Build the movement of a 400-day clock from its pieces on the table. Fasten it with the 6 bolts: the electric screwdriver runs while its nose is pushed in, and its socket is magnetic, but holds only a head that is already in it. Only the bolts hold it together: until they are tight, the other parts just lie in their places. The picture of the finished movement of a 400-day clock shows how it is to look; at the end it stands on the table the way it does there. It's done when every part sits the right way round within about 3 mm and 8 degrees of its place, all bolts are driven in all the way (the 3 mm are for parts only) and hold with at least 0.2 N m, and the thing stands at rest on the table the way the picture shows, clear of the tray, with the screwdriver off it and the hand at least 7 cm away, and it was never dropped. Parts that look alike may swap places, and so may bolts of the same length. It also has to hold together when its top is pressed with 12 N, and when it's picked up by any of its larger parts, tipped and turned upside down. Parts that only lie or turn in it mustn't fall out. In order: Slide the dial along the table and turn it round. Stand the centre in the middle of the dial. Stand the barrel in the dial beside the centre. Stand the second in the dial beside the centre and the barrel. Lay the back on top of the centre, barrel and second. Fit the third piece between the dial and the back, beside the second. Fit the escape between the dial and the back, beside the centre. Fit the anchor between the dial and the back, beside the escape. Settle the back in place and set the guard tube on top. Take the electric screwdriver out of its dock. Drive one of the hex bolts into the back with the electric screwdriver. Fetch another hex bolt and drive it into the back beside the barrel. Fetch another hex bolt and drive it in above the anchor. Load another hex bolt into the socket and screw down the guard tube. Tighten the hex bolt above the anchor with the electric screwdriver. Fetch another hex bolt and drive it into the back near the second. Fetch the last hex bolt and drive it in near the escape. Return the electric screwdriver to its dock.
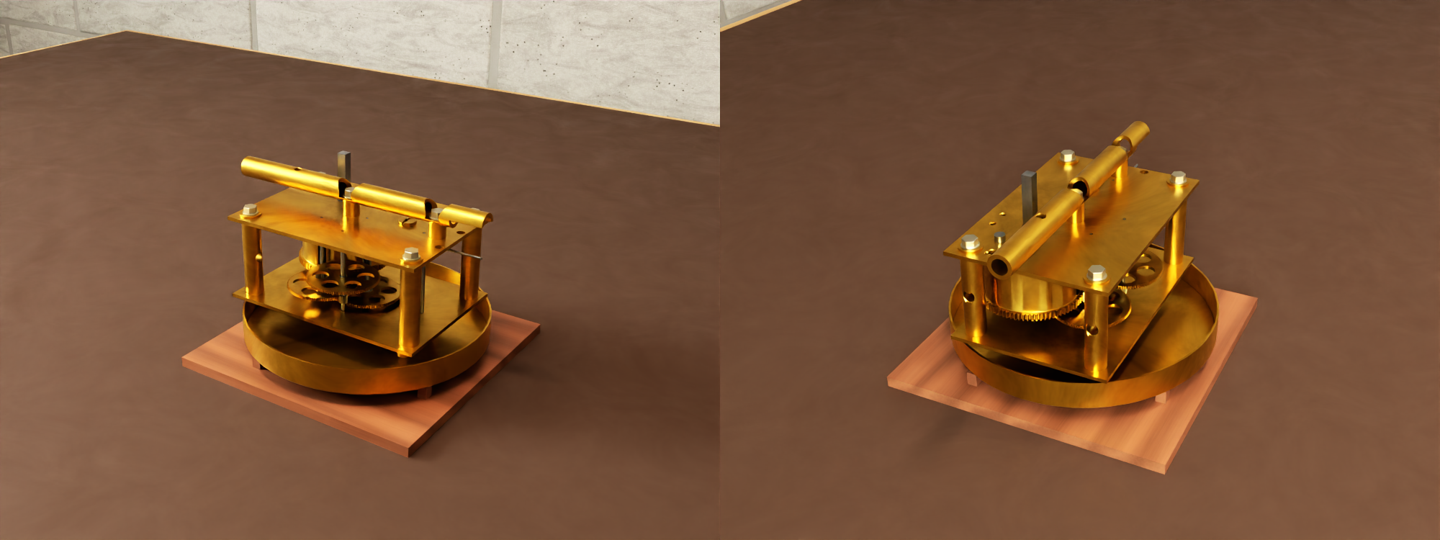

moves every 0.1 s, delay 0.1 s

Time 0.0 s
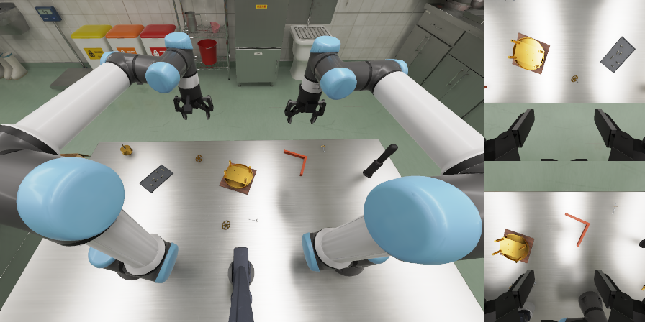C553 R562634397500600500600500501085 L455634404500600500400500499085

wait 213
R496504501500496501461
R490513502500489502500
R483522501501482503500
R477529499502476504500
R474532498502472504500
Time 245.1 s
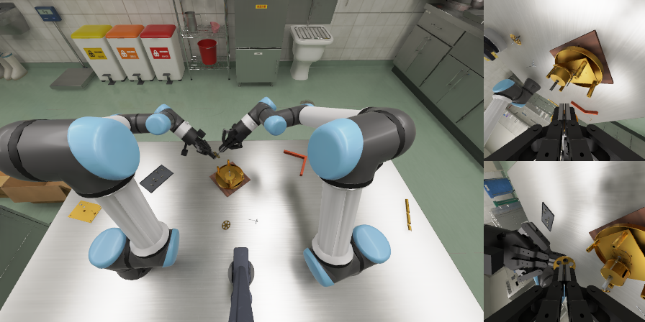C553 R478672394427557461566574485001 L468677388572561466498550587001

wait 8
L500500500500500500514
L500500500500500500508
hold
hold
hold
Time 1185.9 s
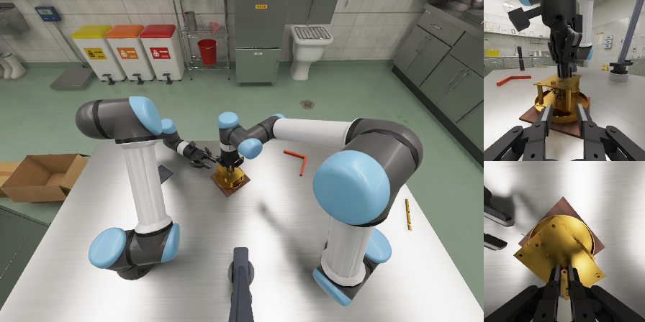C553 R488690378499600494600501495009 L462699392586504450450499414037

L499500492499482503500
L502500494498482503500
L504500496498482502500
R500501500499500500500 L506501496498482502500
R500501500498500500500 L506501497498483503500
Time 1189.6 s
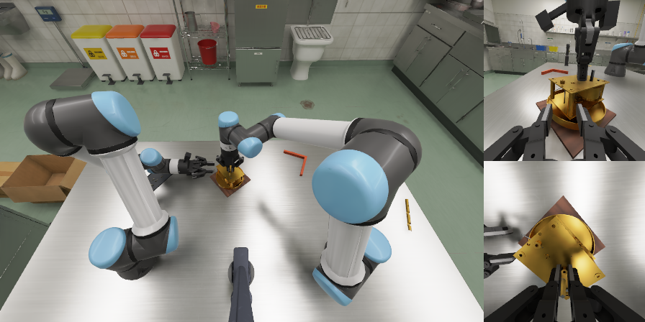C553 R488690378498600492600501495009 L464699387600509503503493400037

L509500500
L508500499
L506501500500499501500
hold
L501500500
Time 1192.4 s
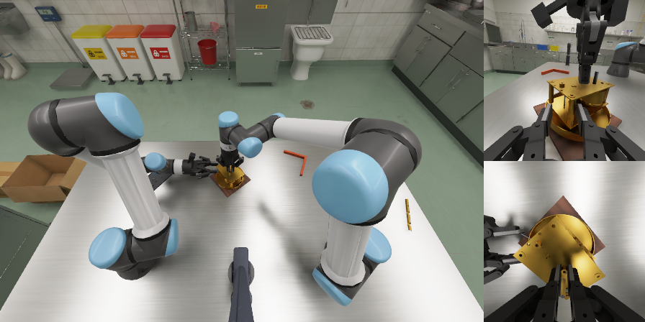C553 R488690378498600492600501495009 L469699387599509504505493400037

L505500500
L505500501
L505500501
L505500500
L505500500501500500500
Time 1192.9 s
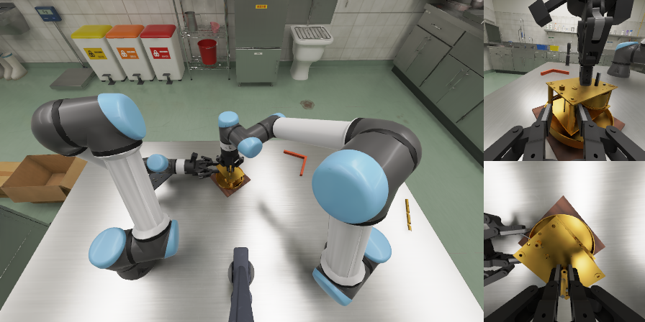C553 R488690378498600492600501495009 L471699387599509504504493400037

L505500501
L505500500
L505499499
hold
L501500500
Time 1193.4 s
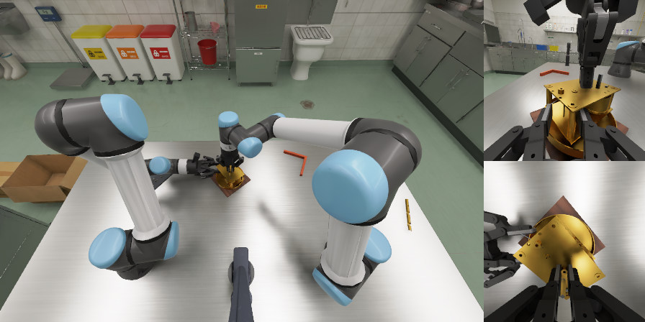C553 R488690378498600492600501495009 L474699387599509504504494400037

hold
hold
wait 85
L501500500
hold
hold
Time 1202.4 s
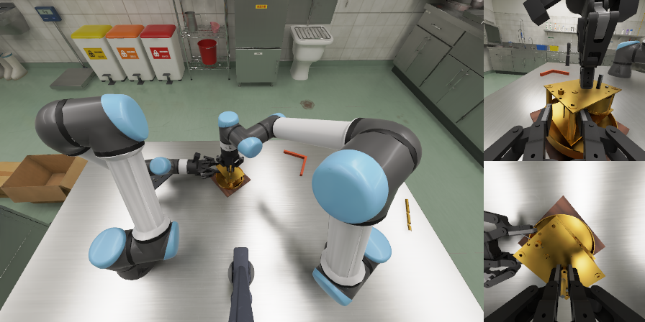C553 R488690378498600492600501495009 L474699387599509504504494400037

L501500500
hold
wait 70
L501501500
hold
hold
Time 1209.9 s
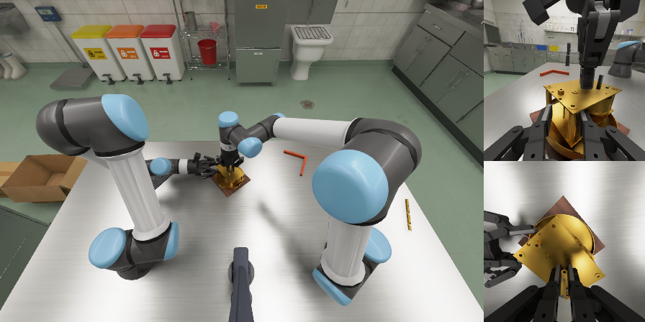C553 R488690378498600492600501495009 L475699387599509504504494400037

hold
hold
hold
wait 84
R500501499499500500500
R500501499498500500500 L501500500
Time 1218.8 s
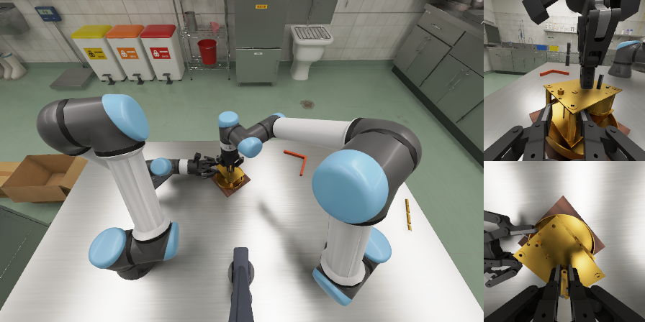C553 R488690378499600492600501495009 L475699387599509504504494400037

hold
hold
hold
hold
hold
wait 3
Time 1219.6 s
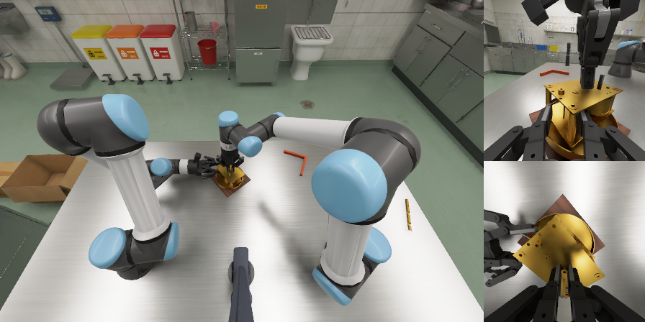C553 R488690377499600490600501495009 L475699387599509504504494400037

hold
hold
hold
hold
hold
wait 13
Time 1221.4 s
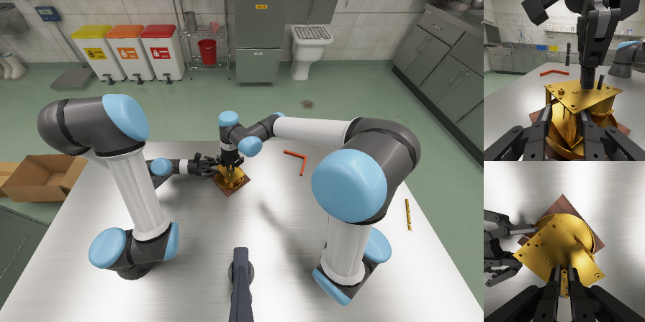C553 R488690377499600490600501495009 L475699387599509504504494400037

hold
hold
hold
hold
hold
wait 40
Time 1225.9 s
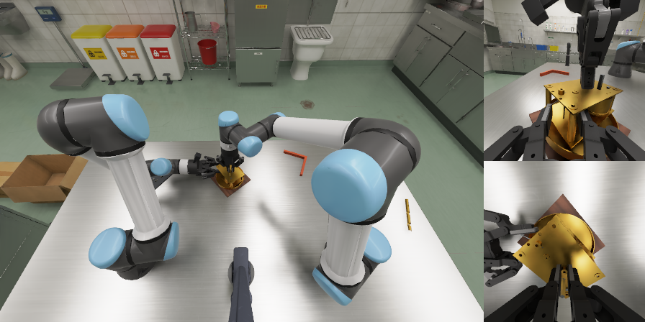C553 R488690377499600490600501495009 L475699387599509504504494400037

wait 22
R499501500
R499501501
hold
R499501501
hold
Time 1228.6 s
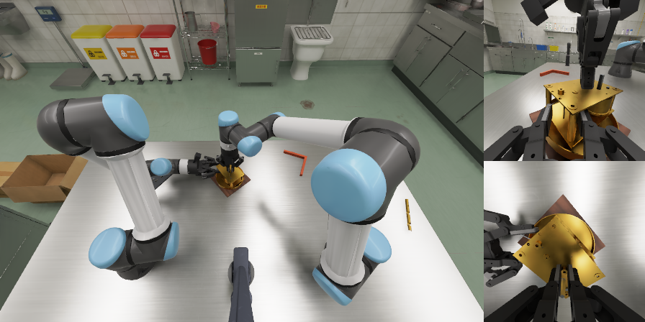C553 R488690378499599490600501495009 L475699387599509504504494400037

R499501500
hold
hold
hold
hold
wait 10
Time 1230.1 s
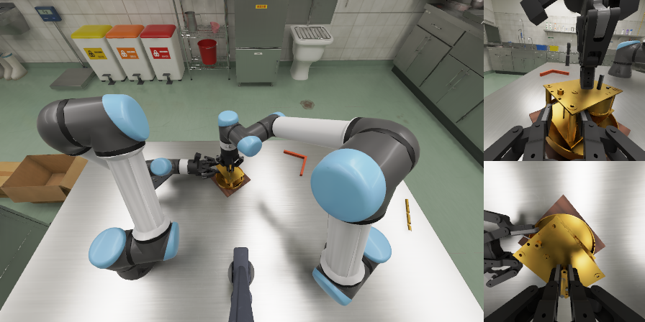C553 R488690378499600490600501495009 L475699387599509504504494400037

hold
hold
hold
hold
hold
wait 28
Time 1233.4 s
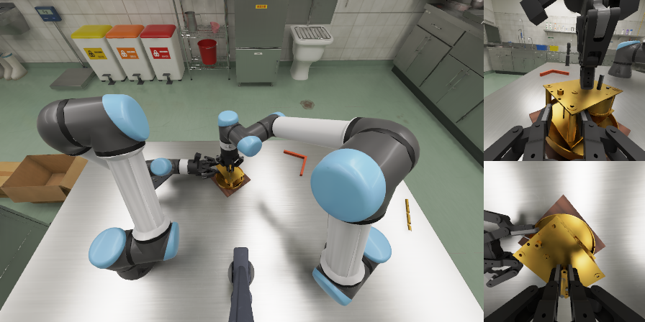C553 R488690378499600490600501495009 L475699387599509504504494400037

hold
hold
hold
hold
hold
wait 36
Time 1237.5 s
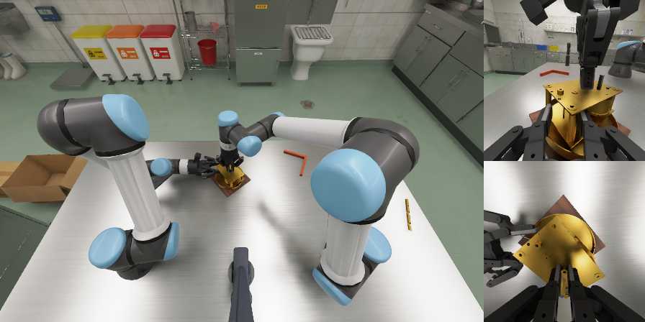C553 R488690378499600490600501495009 L475699387599509504504494400037

hold
hold
hold
hold
hold
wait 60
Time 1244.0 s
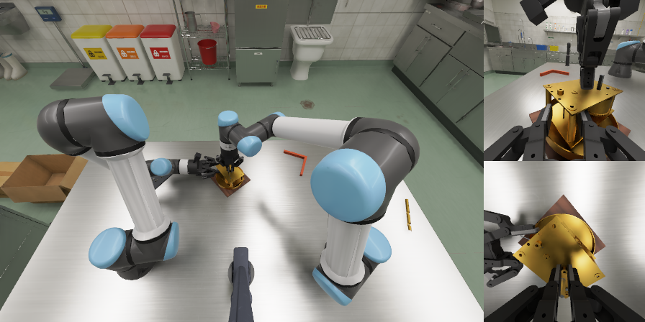C553 R488690378499600490600501495009 L475699387599509504504494400037

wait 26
L498499500
L495499499
L492500500
L490500501
L488500500
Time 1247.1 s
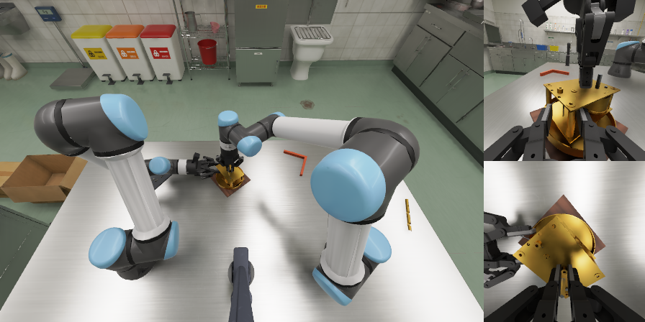C553 R488690378499600490600501495009 L473699387599509504505494400037

R500501500499500500500 L488500499
R500501500498500500500 L488500500
R500501500498500501500 L487500500
R500501500498499501500 L487500499500502500500
R500501500499498500500 L486500501500504500500
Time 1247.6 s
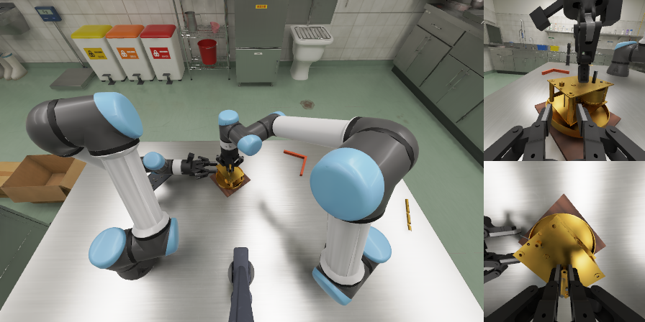C553 R488690378498599488600502495009 L466699387599509504505494400037

R500501500500498500500 L489501503501509499500
R500501500500498500500 L493501504501514499500
R500501500500498500500 L495500505501517499500
L496499505502518498500
R500501500500499500500 L496499505502518498500
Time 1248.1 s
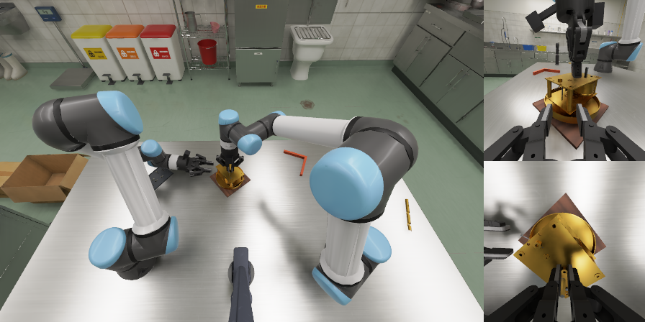C553 R488690378498599488600502498009 L461699388599509487487495401037

L496499506501518498500
L498500507501518498500
L502501508501518498500
L508500510500518498500
L513500511499518498500
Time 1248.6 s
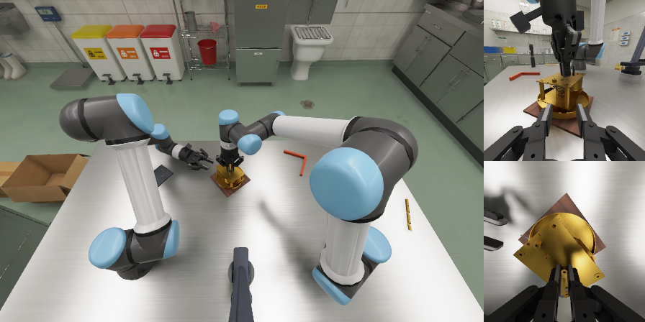C553 R488690378498599488600502499009 L460699391590507456456499410037

L516500511499518499500
L517501511499517499500
L514501510499515499500
L511501508499512499500
L509501506499509499500
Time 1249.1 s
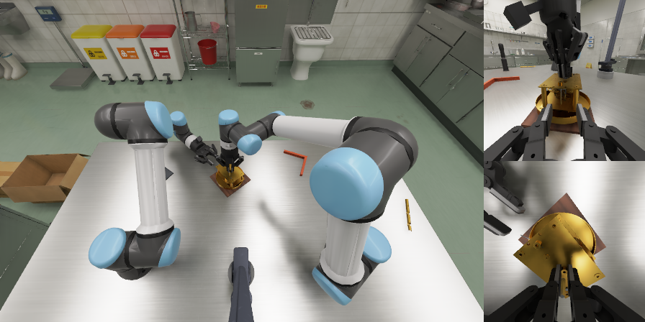C553 R488690378498599488600502499009 L467699397572505430430499428037

L506501504499507499500
L504501502
hold
L500501500500500500500
hold
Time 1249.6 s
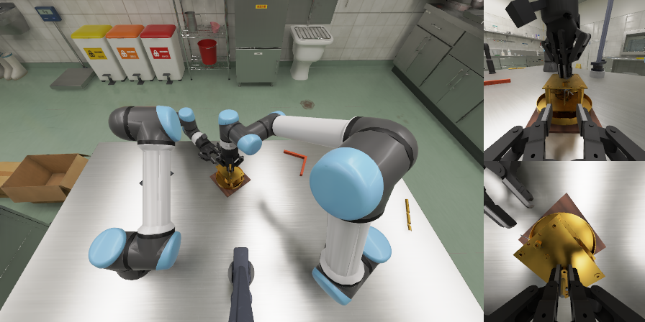C553 R488690378498599488600502499009 L470699399564504423423499436037

L500500500
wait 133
L502499498
L504498494
L506498491500500499500
L507498491
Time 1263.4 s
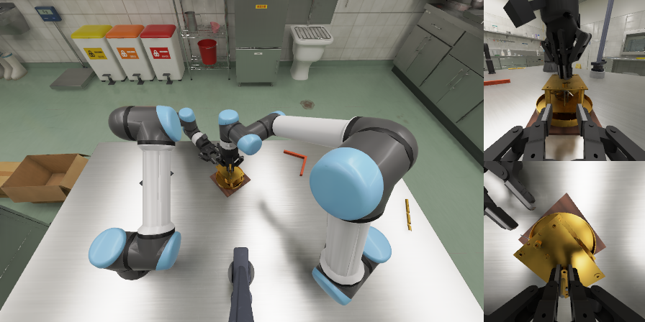C553 R488690378498599488600502499009 L471699398564504423423499436037

L506497492
L505497494
L503499496
hold
hold
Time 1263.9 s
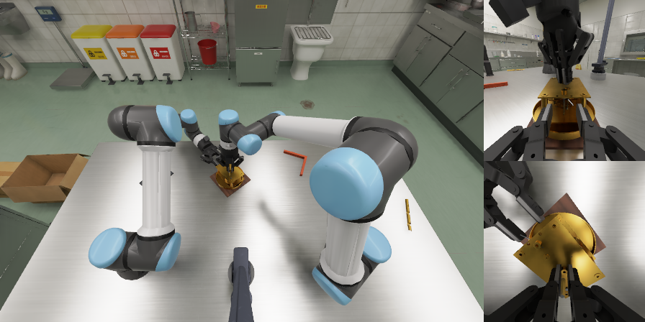C553 R488690378498599488600502499009 L474698394564503423423500436037

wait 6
L501499500
hold
L502499501
L502500502
L502500502
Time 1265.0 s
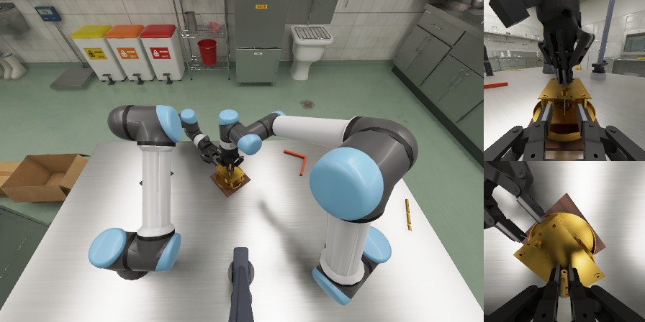C553 R488690378498599488600502499009 L474698394564503423423500436037

L502501502
hold
L501501501
L501500502
L502500502
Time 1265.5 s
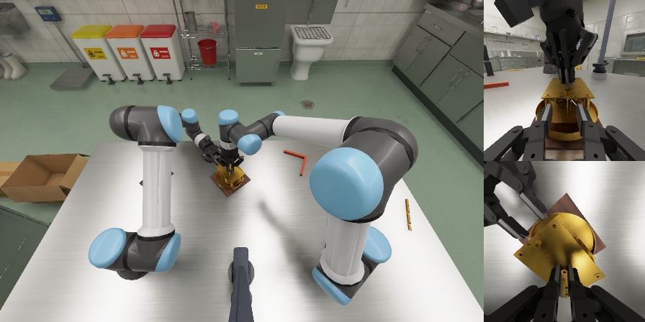C553 R488690378498599488600502499009 L475698395564503423423500436037

L503500502
hold
L502499501
L502499502
L502500502
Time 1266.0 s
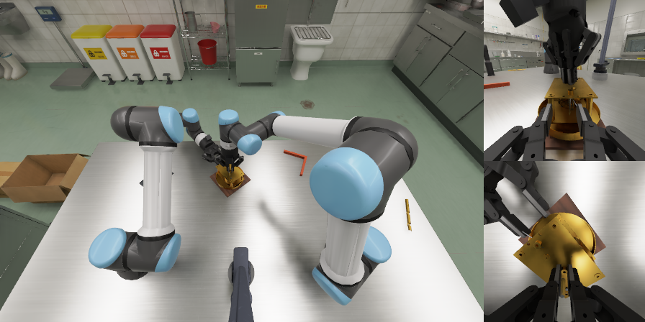C553 R488690378498599488600502499009 L476698396564503423423500436037

L502500501
L502499501
hold
L500500500
hold
